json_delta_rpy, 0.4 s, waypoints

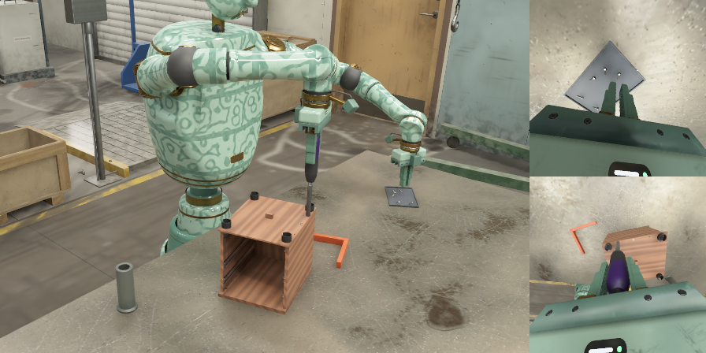R 577 -210 342, 1 0 -100, 34 -94 1, 31. L 524 444 43, 0 -1 -100, 40 92 0, 8. Base. Camera 1248 -1213 809, -58 71 -40, 77 64 3

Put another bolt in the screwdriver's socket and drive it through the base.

{"right": {"position": {"x": -0.3, "y": -0.4, "z": -0.3}, "rotation": {"roll": 0.2, "pitch": 0.1, "yaw": -0.1}, "grip": 0.19}, "left": {"position": {"x": -1.4, "y": 0.5, "z": -8.4}, "rotation": {"roll": 0.0, "pitch": 0.0, "yaw": -0.7}}}
